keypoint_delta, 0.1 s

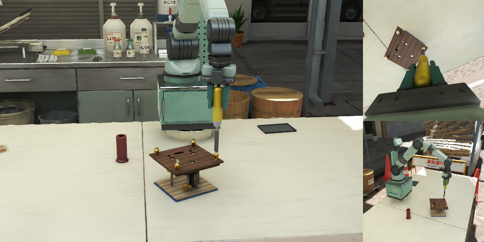R 114 414 1332, -1 100 -1, 97 0 -24, 34. Camera 707, 0 33 94, 100 -1 0

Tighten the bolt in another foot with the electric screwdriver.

R499497501535499491468499507
